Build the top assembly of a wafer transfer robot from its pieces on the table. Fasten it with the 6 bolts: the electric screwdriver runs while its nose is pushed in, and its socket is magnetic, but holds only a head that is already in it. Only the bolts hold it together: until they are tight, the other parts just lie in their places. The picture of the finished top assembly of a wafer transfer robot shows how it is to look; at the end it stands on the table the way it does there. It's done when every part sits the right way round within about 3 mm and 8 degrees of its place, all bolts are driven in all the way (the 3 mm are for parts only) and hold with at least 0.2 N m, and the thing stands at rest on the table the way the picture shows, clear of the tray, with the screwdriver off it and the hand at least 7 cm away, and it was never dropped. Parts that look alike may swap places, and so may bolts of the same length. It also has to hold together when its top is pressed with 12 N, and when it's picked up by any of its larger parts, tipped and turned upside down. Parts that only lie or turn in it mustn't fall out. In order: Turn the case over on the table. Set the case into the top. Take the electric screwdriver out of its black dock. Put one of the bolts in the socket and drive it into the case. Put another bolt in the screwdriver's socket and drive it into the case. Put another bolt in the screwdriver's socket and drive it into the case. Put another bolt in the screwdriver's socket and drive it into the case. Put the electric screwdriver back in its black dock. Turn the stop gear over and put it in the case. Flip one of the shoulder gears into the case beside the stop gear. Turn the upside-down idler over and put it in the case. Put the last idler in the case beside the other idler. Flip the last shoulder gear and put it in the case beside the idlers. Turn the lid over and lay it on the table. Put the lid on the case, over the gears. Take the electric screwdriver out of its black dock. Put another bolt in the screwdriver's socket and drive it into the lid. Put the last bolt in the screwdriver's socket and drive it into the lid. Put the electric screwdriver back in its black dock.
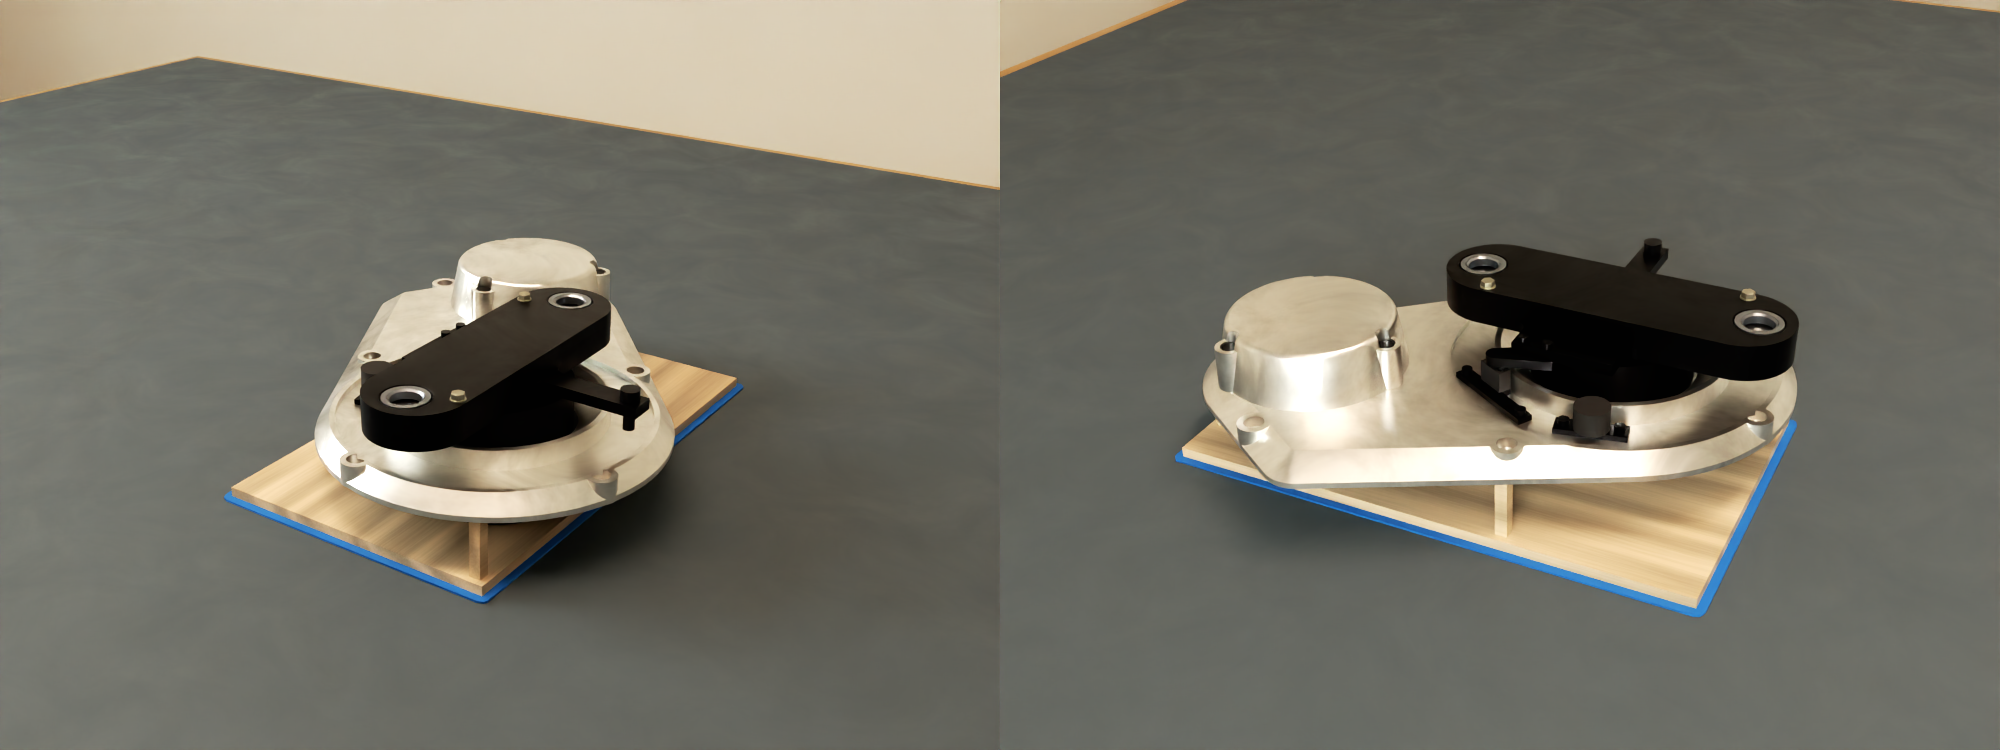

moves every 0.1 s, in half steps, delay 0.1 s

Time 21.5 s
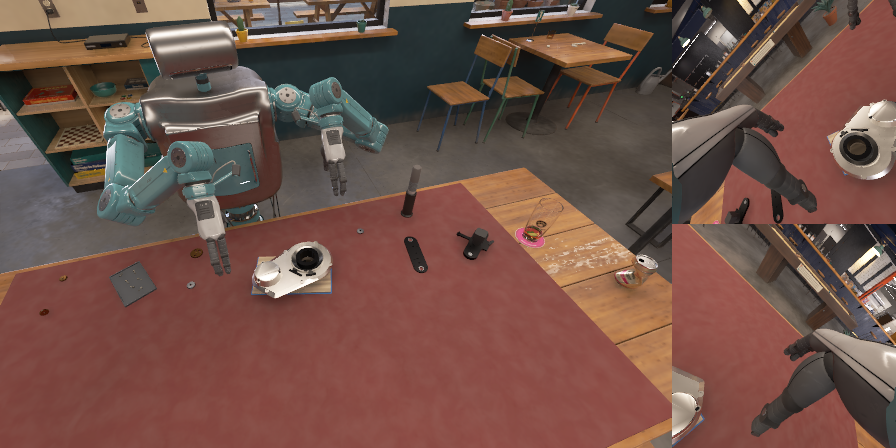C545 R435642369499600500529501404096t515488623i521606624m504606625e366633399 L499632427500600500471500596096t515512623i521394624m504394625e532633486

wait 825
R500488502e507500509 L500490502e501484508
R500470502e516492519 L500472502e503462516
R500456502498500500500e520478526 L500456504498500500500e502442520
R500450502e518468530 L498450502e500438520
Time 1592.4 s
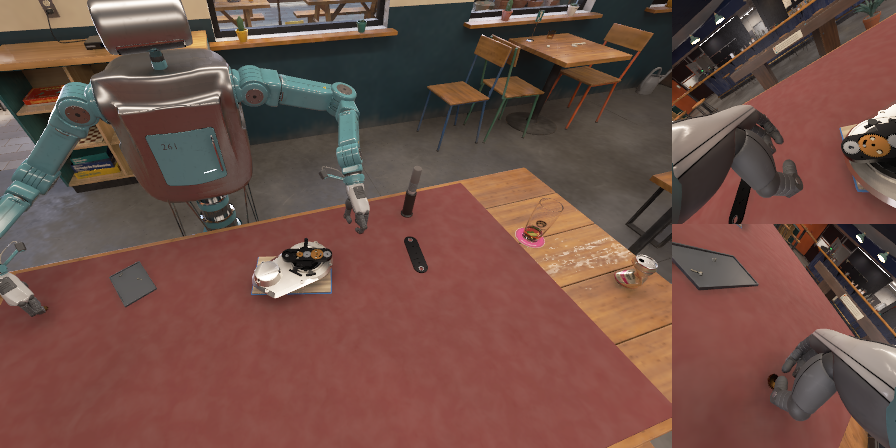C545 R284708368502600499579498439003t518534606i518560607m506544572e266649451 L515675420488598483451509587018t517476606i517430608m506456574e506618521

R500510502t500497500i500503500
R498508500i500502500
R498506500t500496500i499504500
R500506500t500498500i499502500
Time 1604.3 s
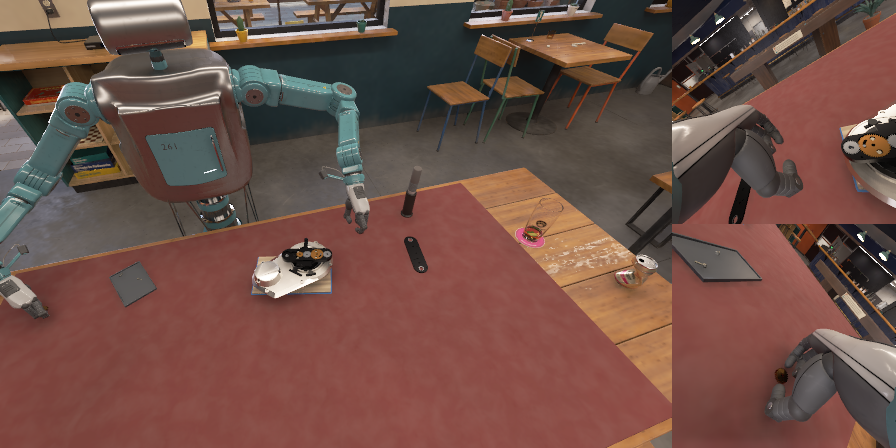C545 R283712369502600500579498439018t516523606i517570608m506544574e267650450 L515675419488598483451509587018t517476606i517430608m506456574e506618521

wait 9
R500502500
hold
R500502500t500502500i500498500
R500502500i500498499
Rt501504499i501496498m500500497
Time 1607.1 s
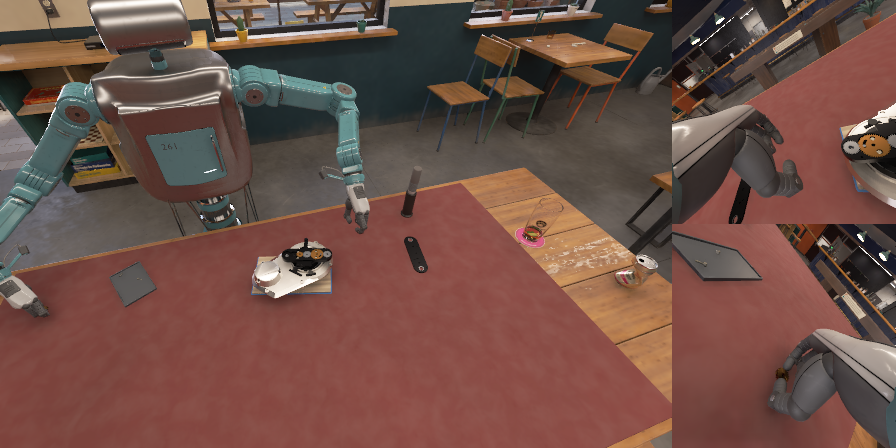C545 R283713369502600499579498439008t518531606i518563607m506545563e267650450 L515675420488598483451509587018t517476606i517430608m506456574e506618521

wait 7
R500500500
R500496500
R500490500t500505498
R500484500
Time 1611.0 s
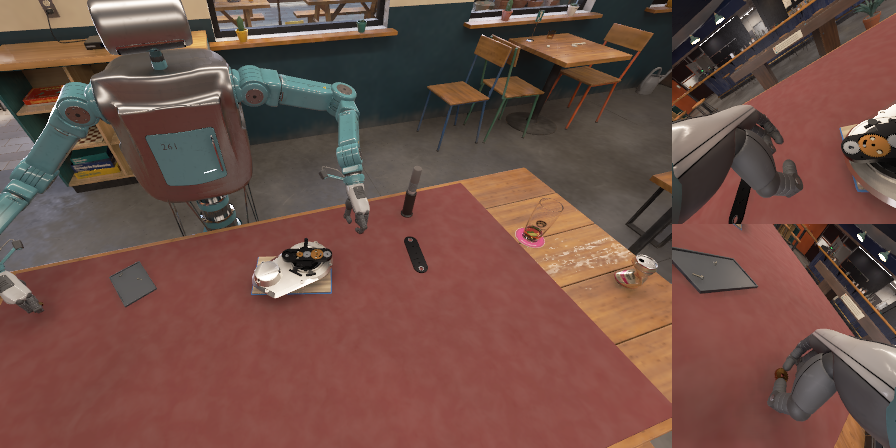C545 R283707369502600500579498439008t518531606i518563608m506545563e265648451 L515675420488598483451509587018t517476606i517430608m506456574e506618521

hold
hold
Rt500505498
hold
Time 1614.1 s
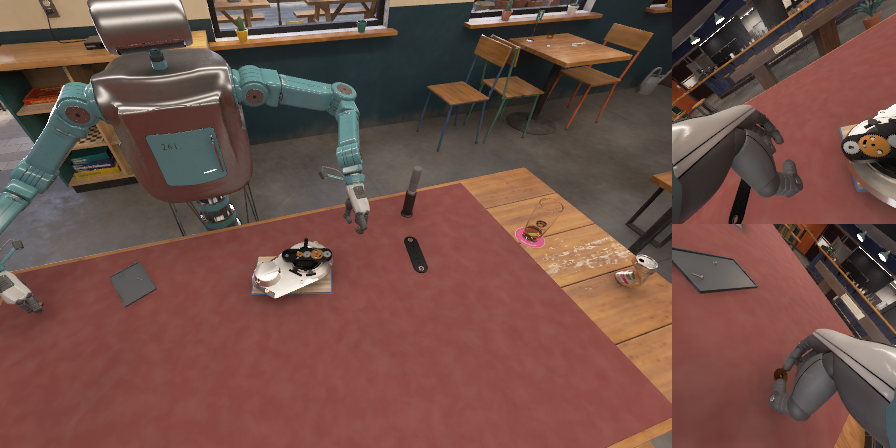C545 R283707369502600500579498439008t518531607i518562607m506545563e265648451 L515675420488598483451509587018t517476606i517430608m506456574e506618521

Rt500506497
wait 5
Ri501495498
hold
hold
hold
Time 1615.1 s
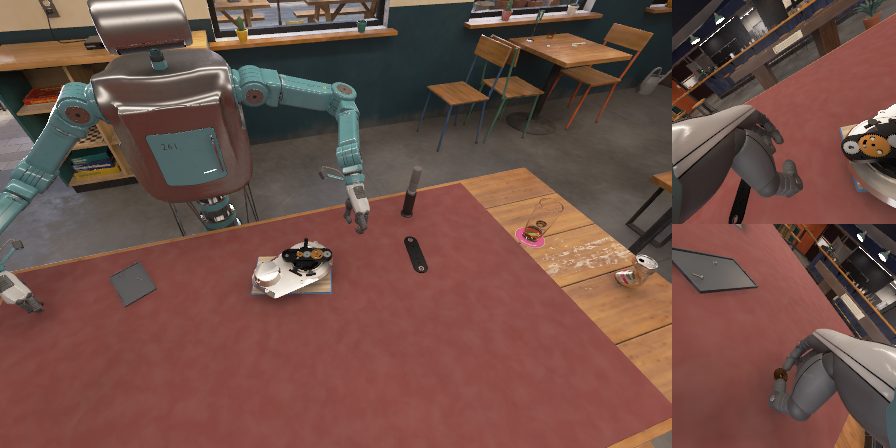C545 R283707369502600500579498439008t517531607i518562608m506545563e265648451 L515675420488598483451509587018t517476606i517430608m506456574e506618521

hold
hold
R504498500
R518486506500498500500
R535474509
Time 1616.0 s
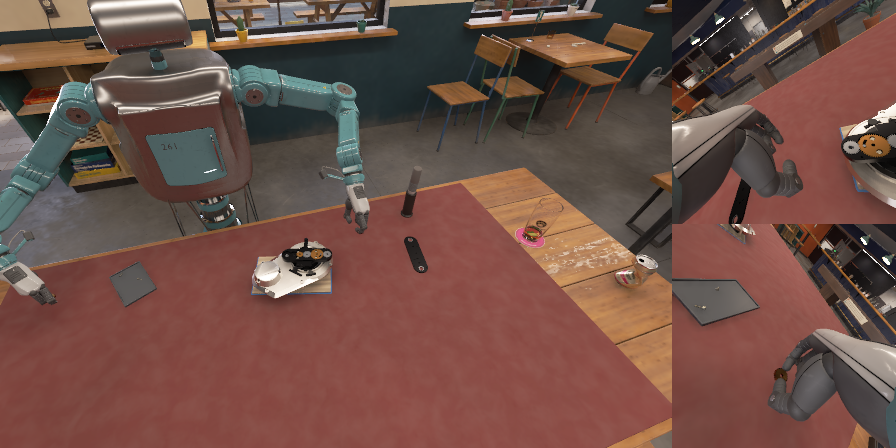C545 R297699372501600500581499441008t517531607i518562608m506545563e264648453 L515675420488598483451509587018t517476606i517430608m506456574e506618521

R599474518500494498500
R599476516500494498500e523520486
R601476517502494498500
R605478517502494498500
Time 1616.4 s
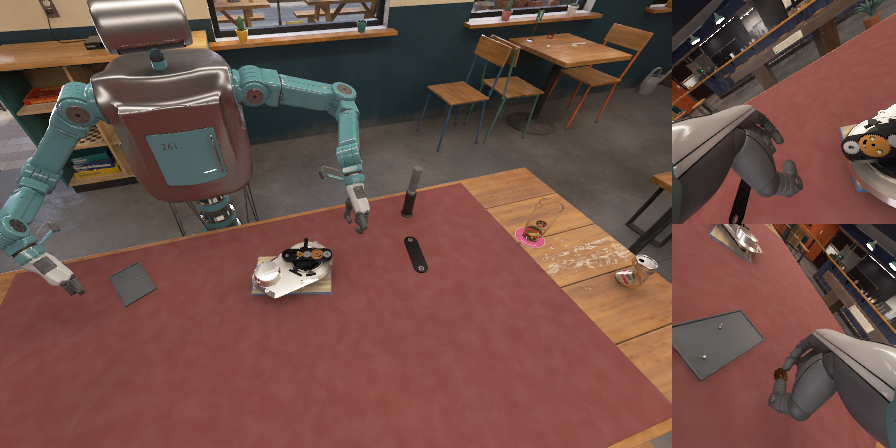C545 R318694376501600501583500444008t517531607i518562608m506545563e267650452 L515675420488598483451509587018t517476606i517430608m506456574e506618521

R607480517502494500500
R607482519500494500500
R607482519500494498500e555532471
R605484519502494498500
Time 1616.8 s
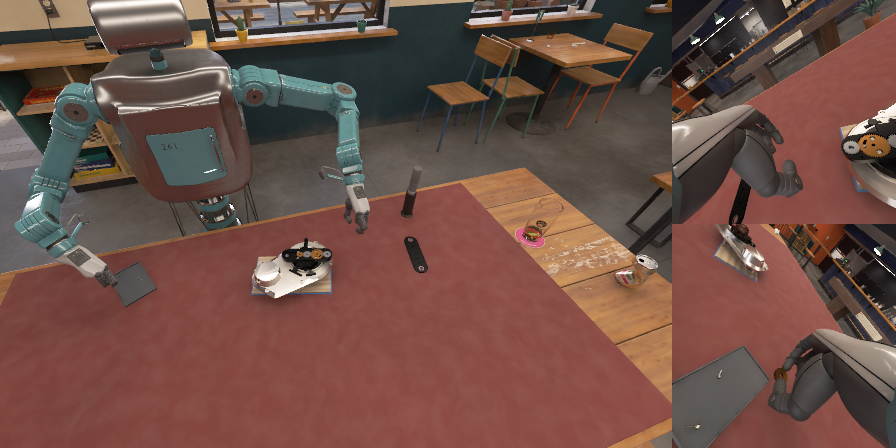C545 R340690380501600502585500448008t517531607i518562608m506545563e275655446 L515675419488598483451509587018t517476606i517430608m506456574e506618521

R605484519502494498500
R605482517500494500500
R605484517500494500500
R603486517500494498500
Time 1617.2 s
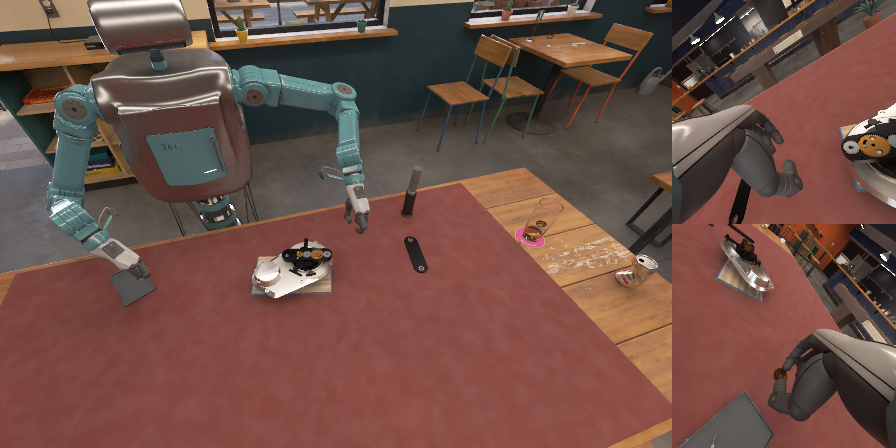C545 R363686384500600503588501452008t517531607i518562608m506545563e288661438 L515675420488598483451509587018t517476606i517430608m506456574e506618521

R603486517502494498500e584516475
R603484519
R603482519500494500500 L500502500
R601482517500494500500
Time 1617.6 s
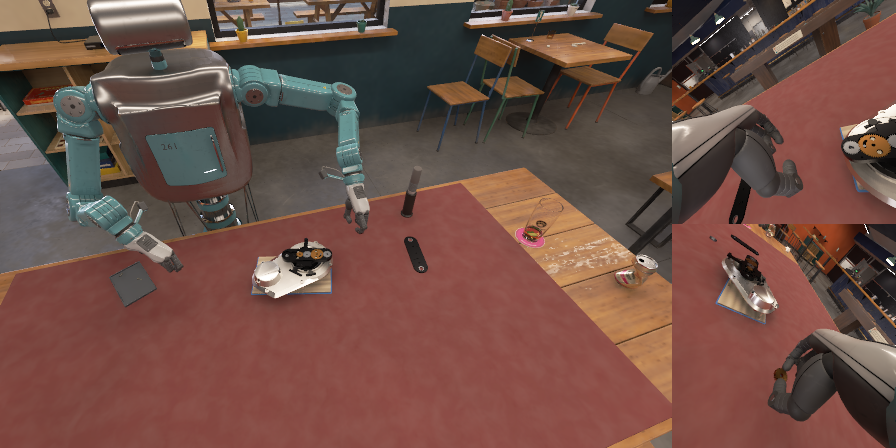C545 R385683387501600504589501455008t517531607i518562608m506545563e306664432 L515675420488598483451509587018t517476606i517430608m506456574e506618521

R603484517502494498500e575488468
R603486521502494498500e560474457
R595490520500494500500e548466452
R583492517500496500500e544466458
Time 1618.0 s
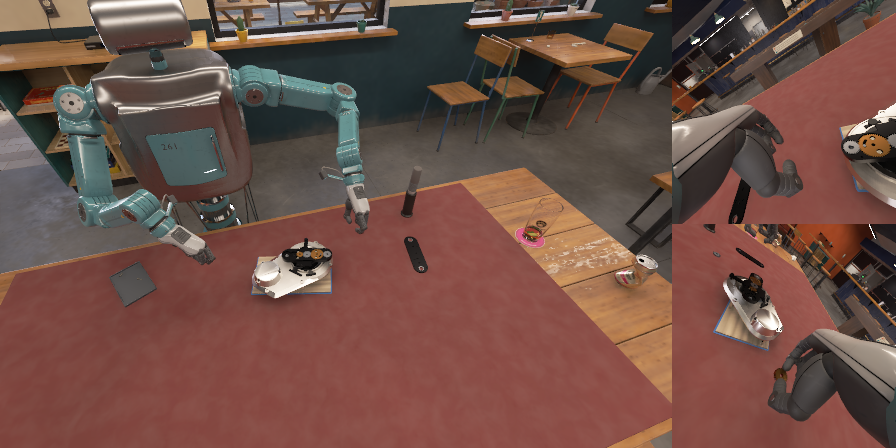C545 R406680391500600505591502459008t517531607i518562608m506545563e322661425 L515675419488598483451509587018t517476606i517430608m506456574e506618521

R565494512
R544494506500498498500
R522496502
hold
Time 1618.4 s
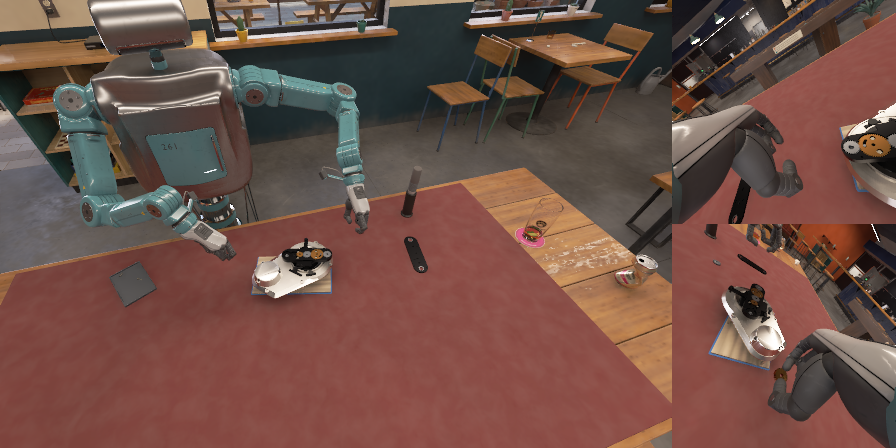C545 R419679394500600505592502461007t517531607i518562608m506545563e331656419 L515675420488598483451509587018t517476606i517430608m506456574e506618521

R500500500
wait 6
B500501500
B500508500
B500520500
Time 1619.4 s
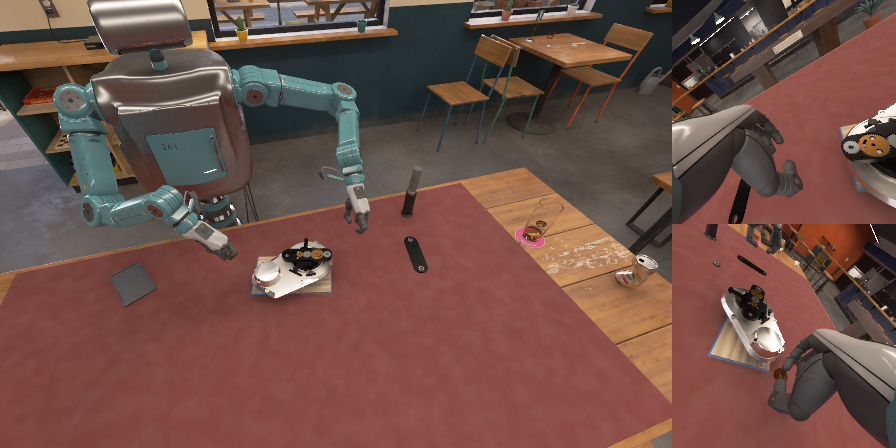C545 R419679394500600505592501461007t517531607i518562608m506545563e332656419 L515675420488598483451509587018t517476606i517430608m506456574e506618521

B500534500
B500546500
B500555500
B500559499
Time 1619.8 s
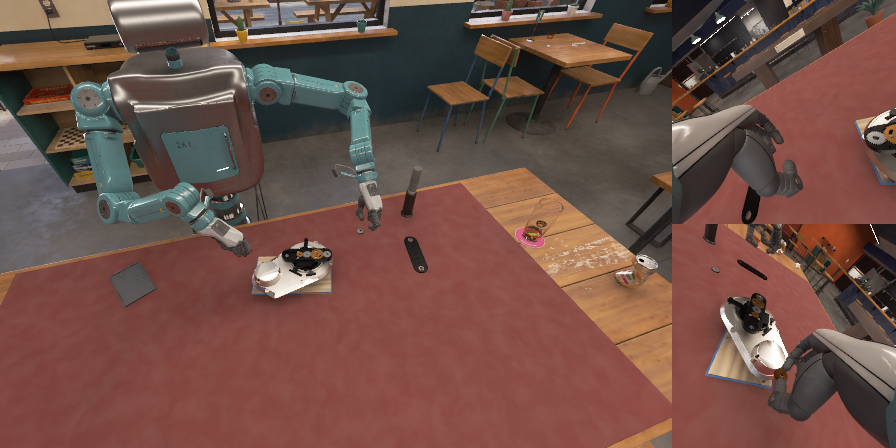C545 R432679397501600505592501461007t517531607i518562608m506545563e345656423 L528675423488598483451509587018t517476606i517430608m506456574e519618525

B501559499
B501554500
B500546500
B500536500
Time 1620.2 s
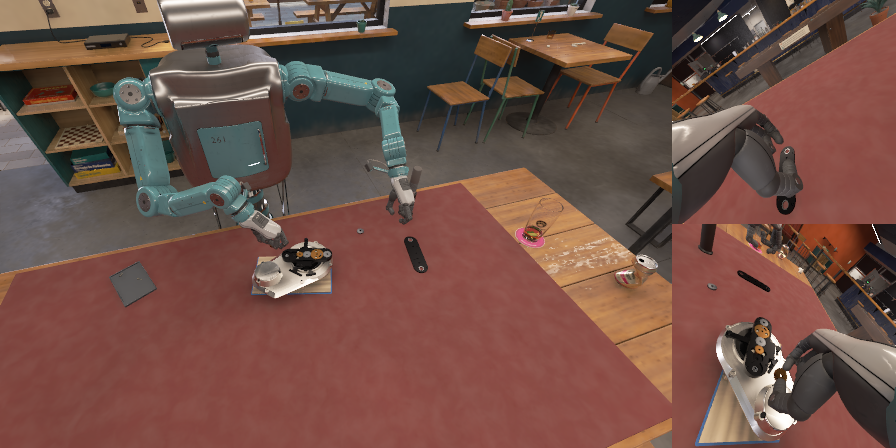C545 R457679405500600505592502461007t517531607i518562608m506545563e369656430 L553675430488598483451509587018t517476606i517430608m506456574e543618532

B500523500
B500509500
hold
Rt500505498
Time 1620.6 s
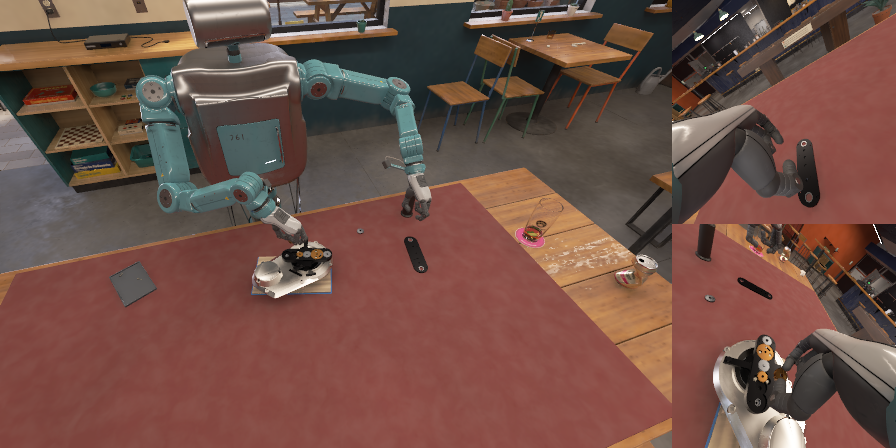C545 R468679408500600505592502461007t517531607i518562608m506545563e380656434 L564675434487598483451509587018t517476606i517430608m506456574e554618535

hold
hold
hold
hold
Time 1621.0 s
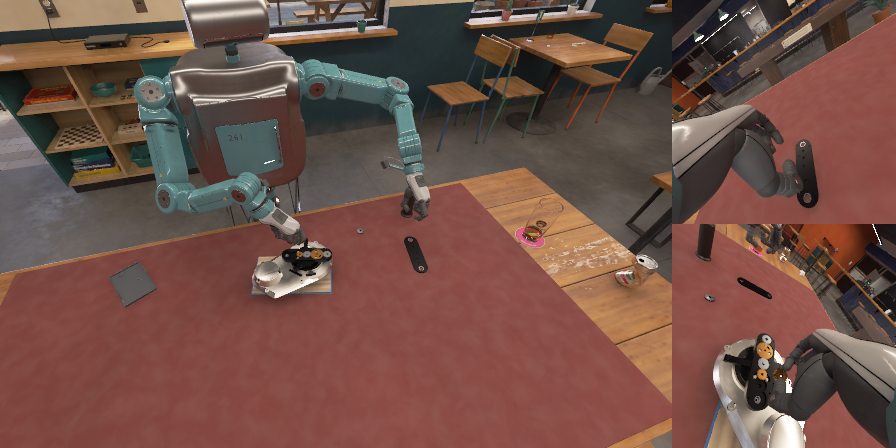C545 R467679408500600505592502461008t517531607i518562608m506545563e380656434 L563675434488598483451509587018t517476606i517430608m506456574e554618535

hold
hold
hold
hold
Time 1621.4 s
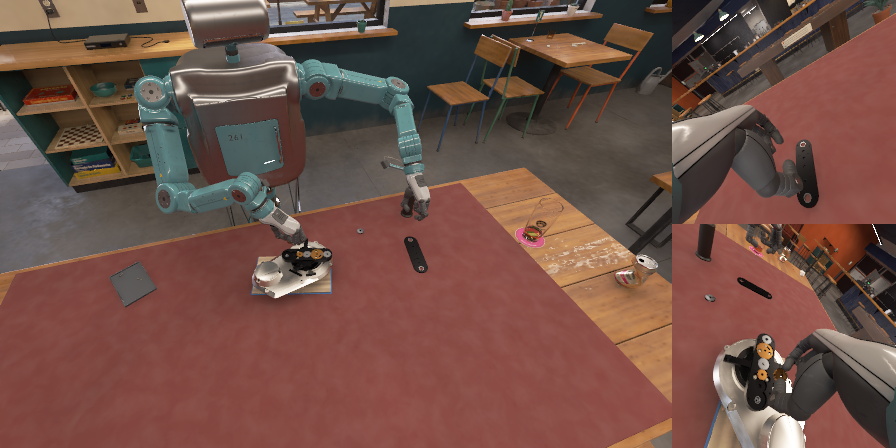C545 R467679408500600505592502461008t517531607i518562608m506545563e380656434 L563675434488598483451509587018t517476606i517430608m506456574e554618535

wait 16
R502512500
R502528500
R502542502
R500550502
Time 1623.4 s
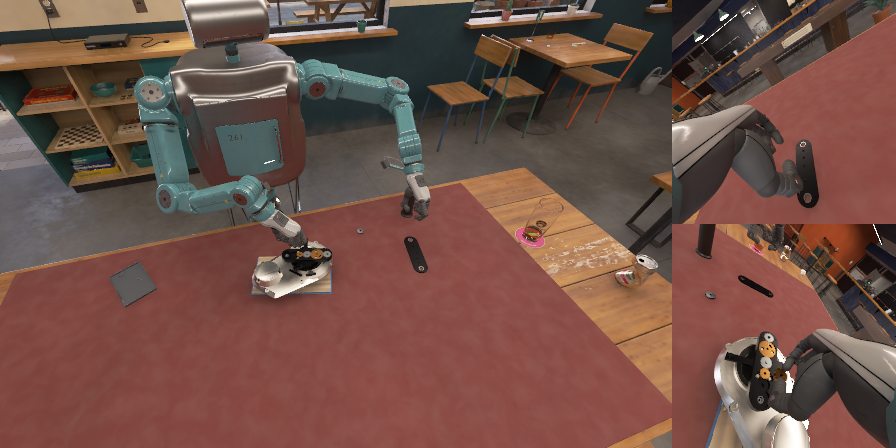C545 R467683408500600505592502461008t517531607i518562608m506545563e379657434 L563675434488598483451509587018t517476606i517430608m506456574e554618535

R500548502500500498500
R500538502
R500522500
hold
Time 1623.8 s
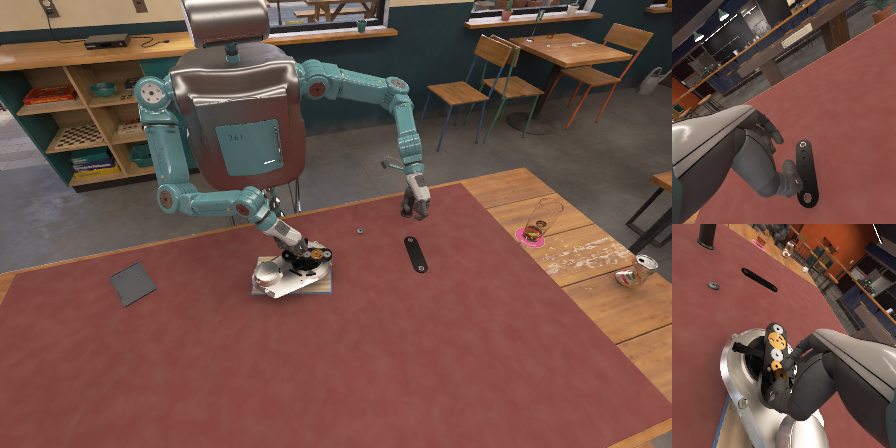C545 R467692408501600505592501461007t517531607i518562608m506545563e378660437 L563675434488598483451509587018t517476606i517430608m506456574e554618535

hold
hold
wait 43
R500502500502500502500
R502508498505498510500
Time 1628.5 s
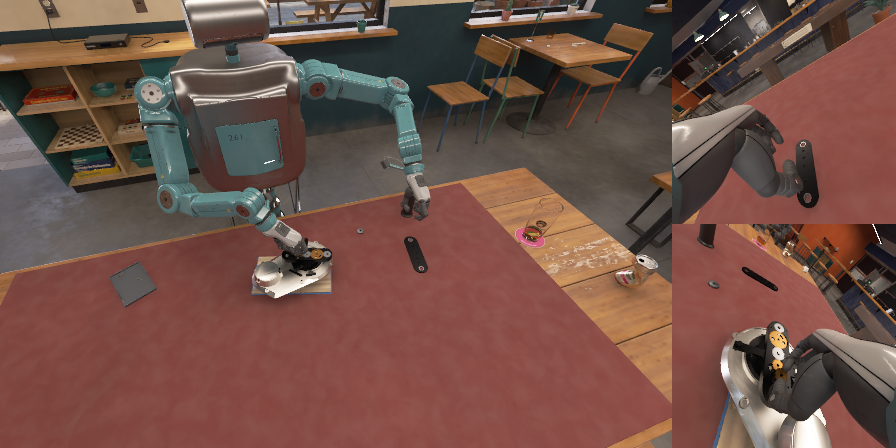C545 R467692408501600505592501461007t517531607i518562608m506545563e378660438 L563675434488598483451509587018t517476606i517430608m506456574e554618535

R504512496505498512500
R502508498503498508500
hold
hold
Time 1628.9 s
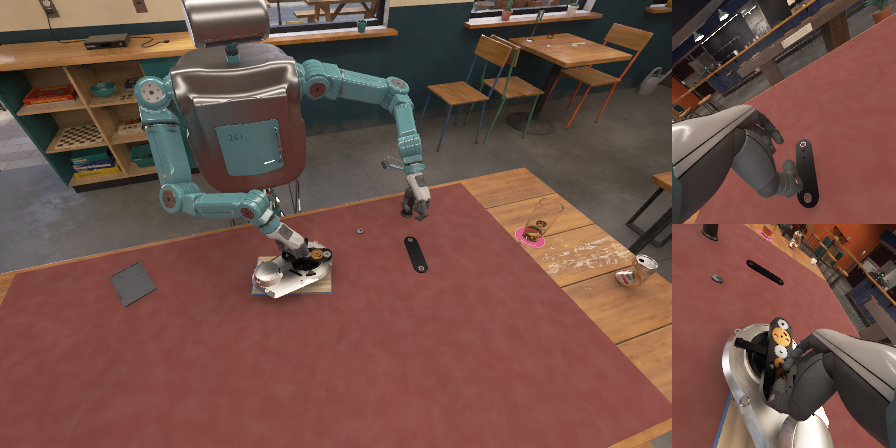C545 R467694408494600508592508462007t517531607i518562608m506545563e381658436 L563675434488598483451509587018t517476606i517430608m506456574e554618535

hold
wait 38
R500500500500502500500
R500500500500504500500
R500502500500506500500
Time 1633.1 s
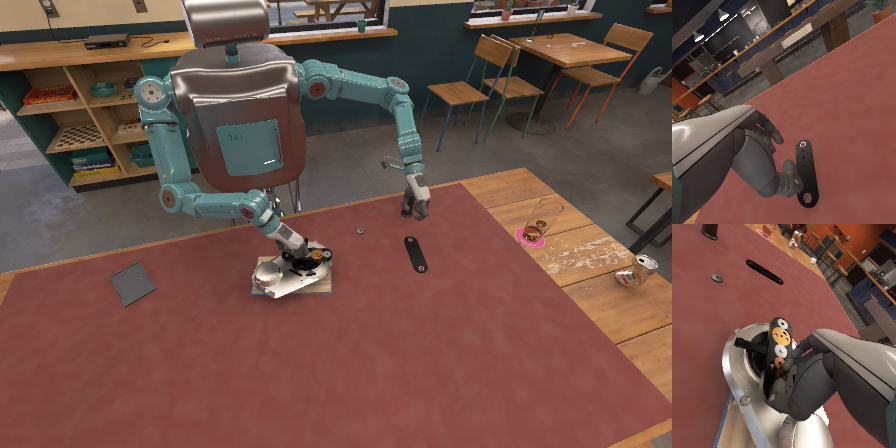C545 R467694408494600508592508461007t517531607i518562608m506545563e381658436 L563675434488598483451509587018t517476606i517430608m506456574e554618535

hold
hold
hold
R500502500
hold
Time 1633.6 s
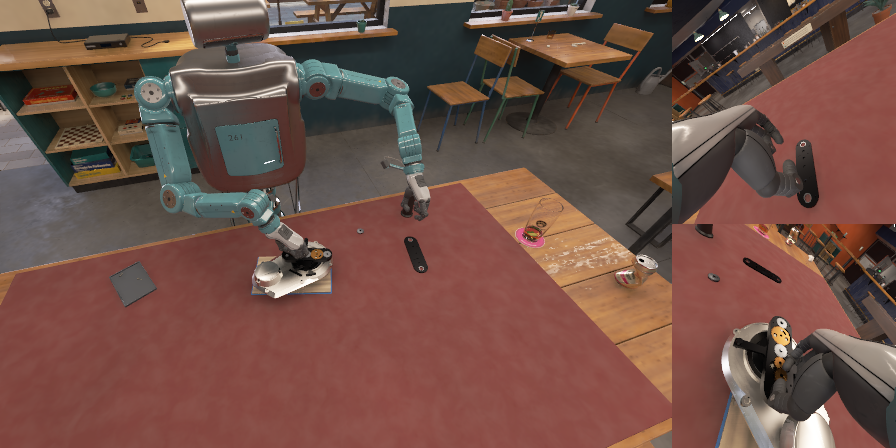C545 R467694408495600508591508459007t517531607i518562608m506545563e381658437 L563675434488598483451509587018t517476606i517430608m506456574e554618535

R500502500
R502502500500496500500t501505498
R502502500500492500500
R500502500500496500500
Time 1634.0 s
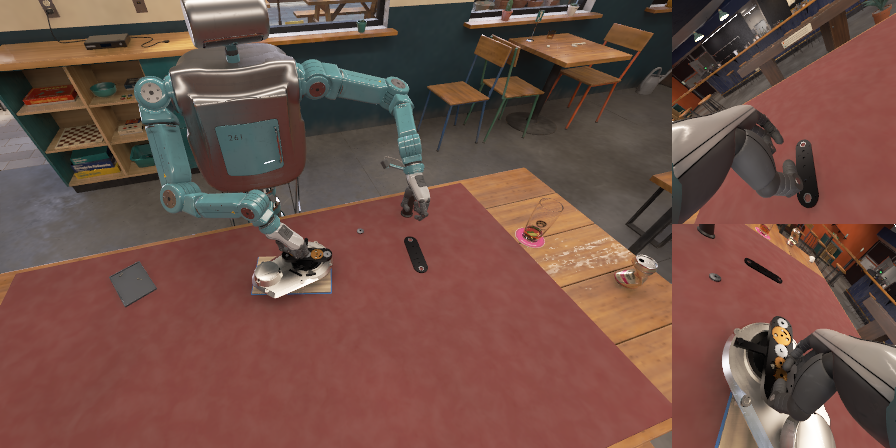C545 R467694408494600508592508461007t518531607i518562608m506545563e381658437 L563675434488598483451509587018t517476606i517430608m506456574e554618535

R500502500500502500500
R498502500500508500500
R498500500500512500500
R498500500500510500500
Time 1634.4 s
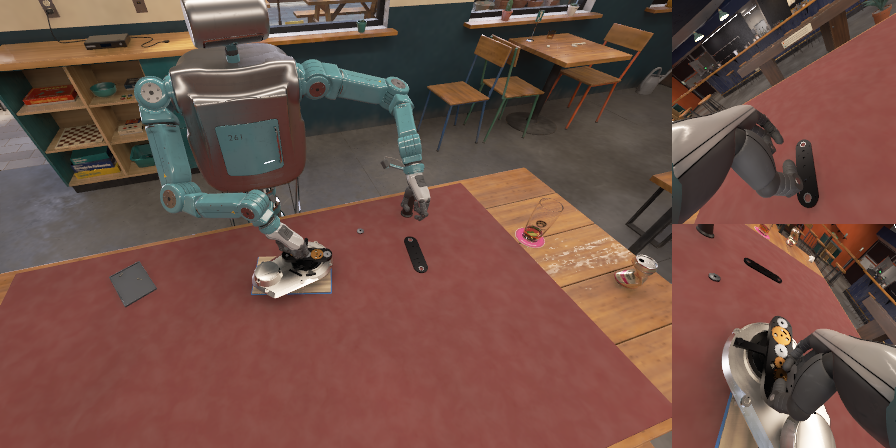C545 R467694408495600508591508459007t518531607i518562608m506545563e381658437 L563675434488598483451509587018t517476606i517430608m506456574e554618535

R500502500
R502502500500496500500
R502500500500492500500t500505498
hold
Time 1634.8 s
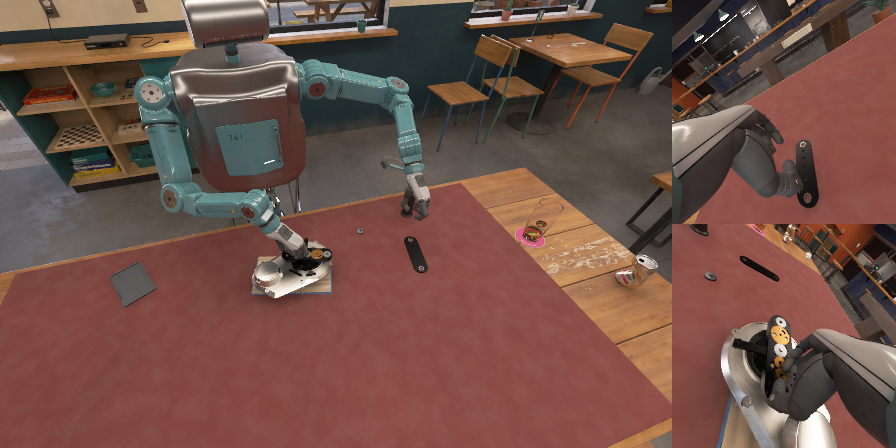C545 R467694408495600508590508458007t518531607i518562608m506545563e381659437 L563675434488598483451509587018t517476606i517430608m506456574e554618535

hold
hold
hold
Re505506510
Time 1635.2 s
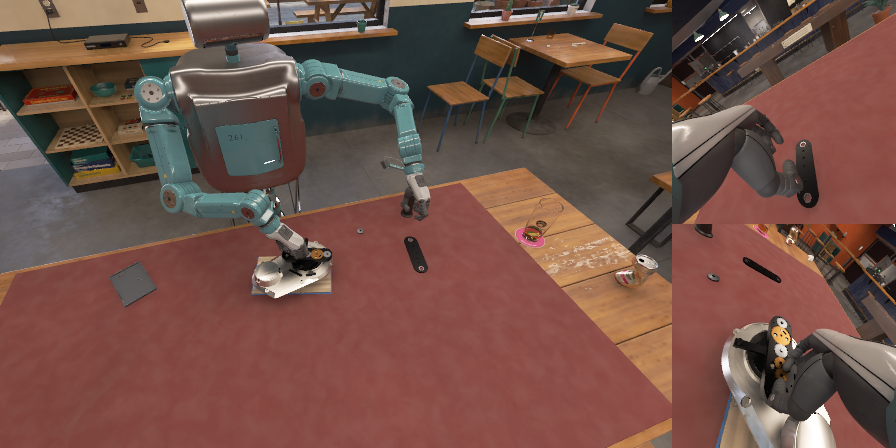C545 R467694408495600508591508459007t518531607i518562608m506545563e381659437 L563675434488598483451509587018t517476606i517430608m506456574e554618535

hold
hold
hold
hold
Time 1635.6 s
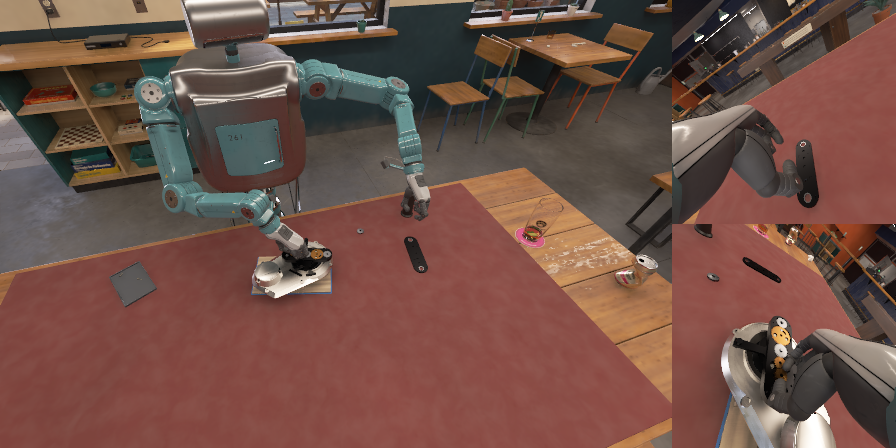C545 R467694408495600508591508459007t518531607i518562608m506545563e382659438 L563675434488598483451509587018t517476606i517430608m506456574e554618535

hold
hold
hold
hold
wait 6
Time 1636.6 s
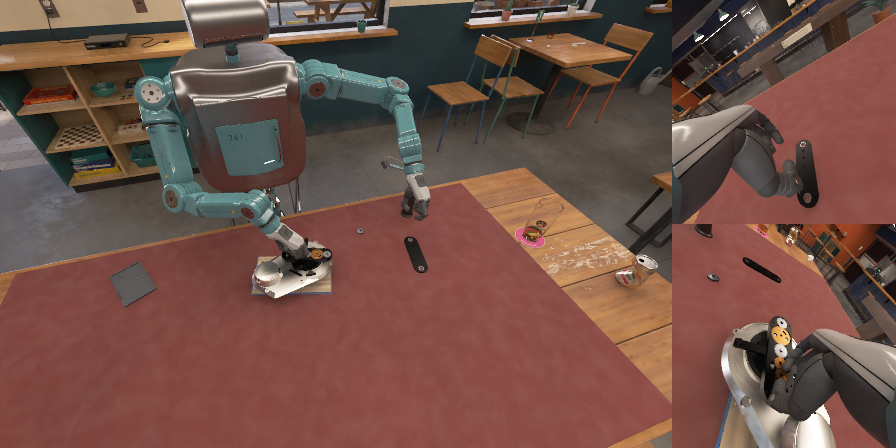C545 R467694408495600508591508459007t518531607i518562608m506545563e382659438 L563675434488598483451509587018t517476606i517430608m506456574e554618535

hold
hold
hold
hold
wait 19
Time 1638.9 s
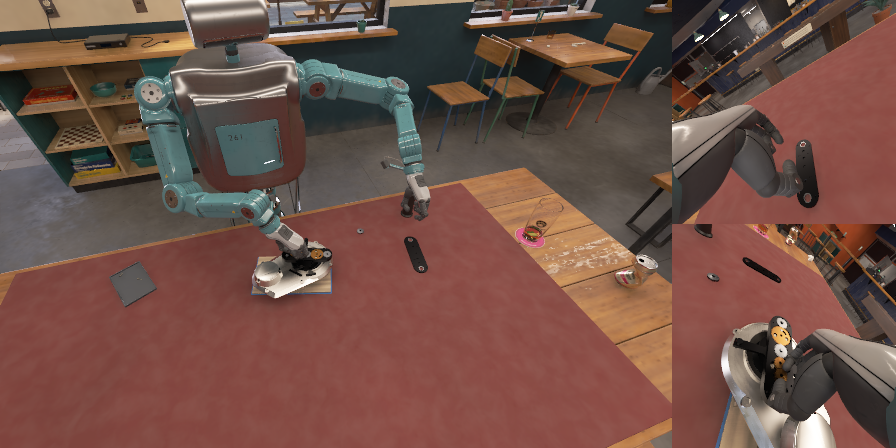C545 R467694408495600508591508459007t518531607i518562608m506545563e382659438 L563675434488598483451509587018t517476606i517430608m506456574e554618535

hold
hold
hold
hold
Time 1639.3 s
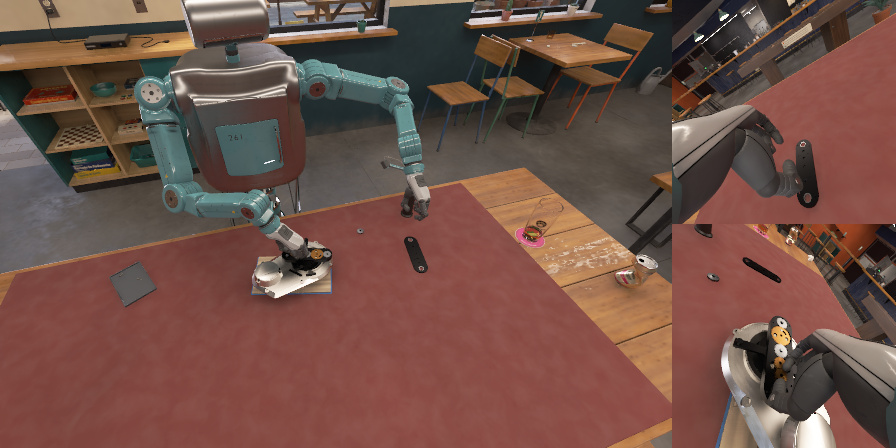C545 R467694408495600508591508459007t518531607i518562608m506545563e382659438 L563675434488598483451509587018t517476606i517430608m506456574e554618535

hold
Ri500495497
R500500500500496500500
R498498500500492500500i501495497
R498496500500492500500
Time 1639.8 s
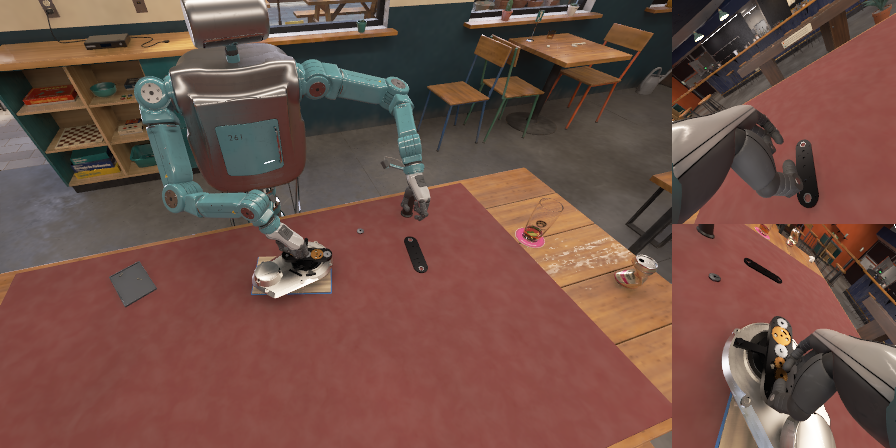C545 R467694408494600508592508461008t518531607i518562607m506545563e382659438 L563675434488598483451509587018t517476606i517430608m506456574e554618535

hold
R500498498500498500500
hold
hold
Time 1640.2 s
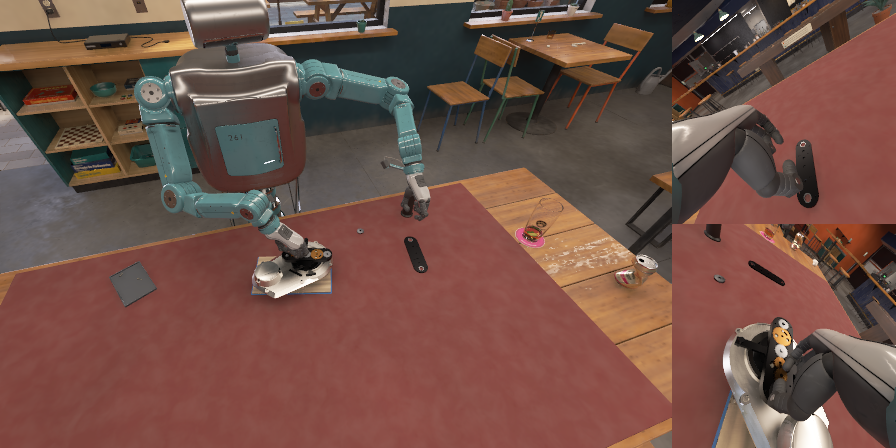C545 R467694408494600508593508464008t518531607i518562607m506545563e381659437 L563675434488598483451509587018t517476606i517430608m506456574e554618535

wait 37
Rt500505497
hold
hold
hold
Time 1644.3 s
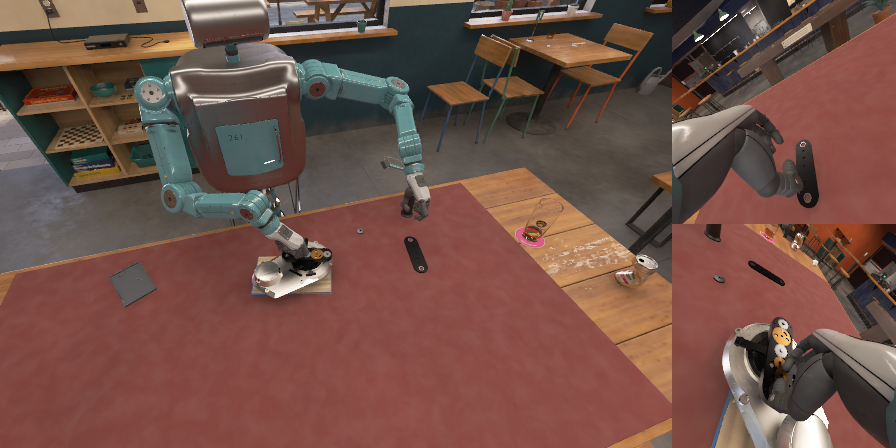C545 R467694408494600508593508464008t518531607i518562607m506545563e382659437 L563675434488598483451509587018t517476606i517430608m506456574e554618535

hold
R502500502
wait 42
R500502500500502500500
R500502498500504500500i501495498
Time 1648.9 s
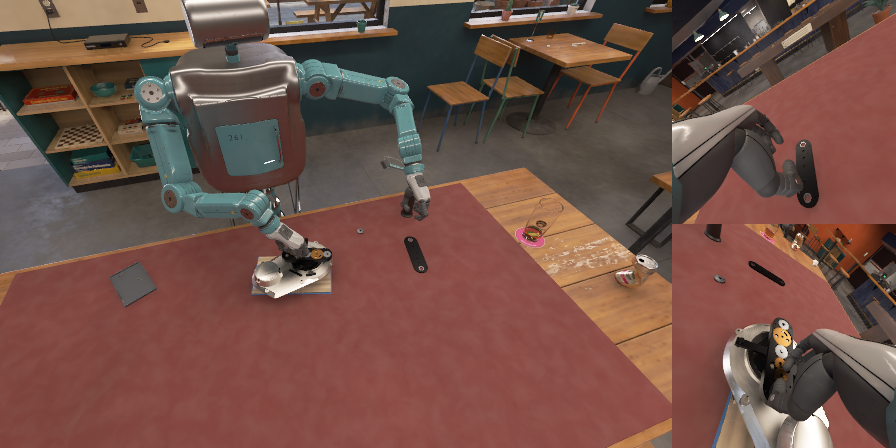C545 R467694408494600508593508464008t518531607i518562607m506545563e382659437 L563675434488598483451509587018t517476606i517430608m506456574e554618535

R500502500500506500500
hold
hold
R500502500
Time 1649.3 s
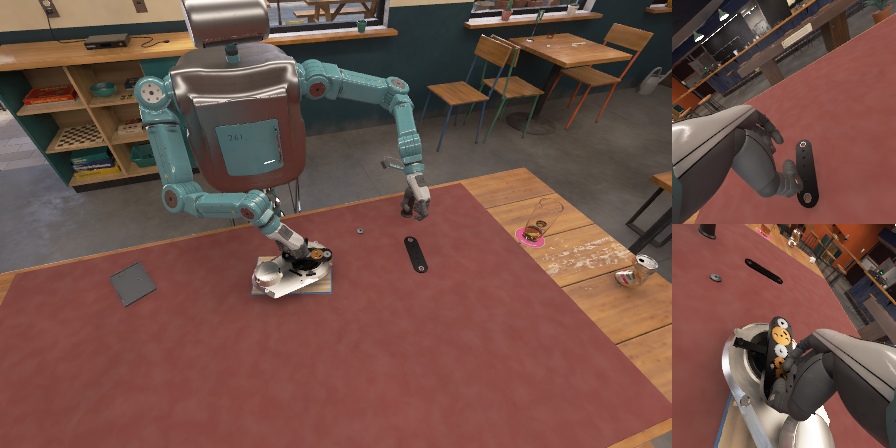C545 R467694408494600508592508461007t518531606i519562607m506545563e382659438 L563675434488598483451509587018t517476606i517430608m506456574e554618535

hold
R500502500
R500502500500498500500
R500502500500494500500
